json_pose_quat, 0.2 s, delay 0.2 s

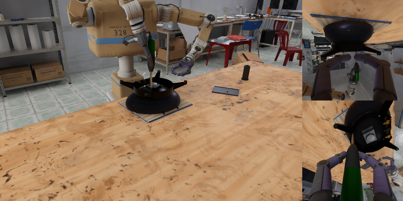R 498 -65 250, 11 29 -95, -94 34 0, 26, tips 0 -22 146, 0 21 146. L 367 164 113, 39 -84 -38, 90 43 0, 6, tips 0 11 131, 0 -11 131. Base. Camera 1399 -517 542, -81 41 -43, 45 89 0
{"right": {"position": [0.498, -0.065, 0.250], "rotation": [0.132, -0.566, 0.809, 0.089], "gripper": 0.026, "thumb": [0.000, -0.022, 0.146], "index": [0.000, 0.021, 0.146]}, "left": {"position": [0.367, 0.164, 0.113], "rotation": [0.470, 0.444, 0.702, -0.299], "gripper": 0.006, "thumb": [0.000, 0.011, 0.131], "index": [0.000, -0.011, 0.131]}, "base": [0.000, 0.000, 0.000]}

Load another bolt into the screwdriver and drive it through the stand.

{"right": {"position": [0.498, -0.064, 0.244], "gripper": 0.012, "thumb": [0.000, 0.006, 0.133], "index": [0.000, -0.017, 0.125]}}
